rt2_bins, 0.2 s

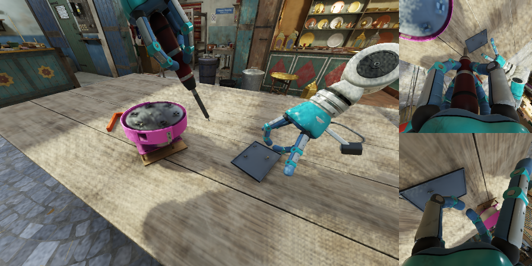R 434 -137 90, -8 55 -83, 12 83 54, 8, tips 0 -10 111, 95 0 110, 0 11 111, -92 0 112. L 441 86 281, 5 -44 -90, 95 -26 18, 23, tips 0 18 122, 19 0 122, 0 -18 122, -16 0 122. Base. Head 7 37. Camera 163 11 322, 80 10 -60, 13 -99 0

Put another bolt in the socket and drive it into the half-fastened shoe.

0 134 125 122 106 91 197 240 128 128 128 128 128 128 128 128 128 128 128 128 146 138 130 144 129 128 239 128 128 129 128 128 128 128 128 128 128 128 128 128 128 128 128 128
